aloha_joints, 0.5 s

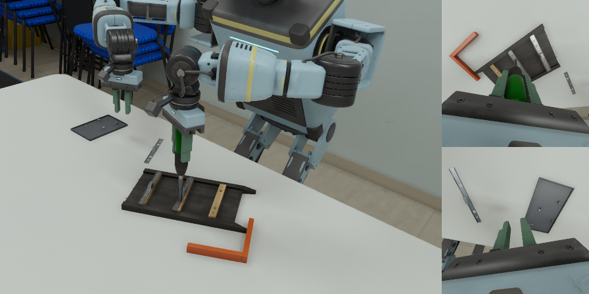R joints 121 61 -95 124 -93 86 -146, 427 -273 848, 0 0 -100, 47 -88 0, 22. L joints 129 23 -94 82 98 -89 40, 574 103 921, 0 0 -100, -33 -95 0, 31. Torso joints 351. Base. Camera 1243 707 1461, -70 -51 -50, -63 77 8
[2.255, 0.394, -1.648, 1.427, 1.706, -1.561, 0.696, 0.28, 2.119, 1.070, -1.665, 2.161, -1.619, 1.497, -2.543, 0.20, 0.351, 0.000, 0.000, 0.000]

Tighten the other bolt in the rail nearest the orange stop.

[2.255, 0.392, -1.648, 1.421, 1.706, -1.564, 0.690, 0.00, 2.119, 1.070, -1.664, 2.160, -1.618, 1.497, -2.543, 0.20, 0.351, 0.000, 0.000, 0.000]
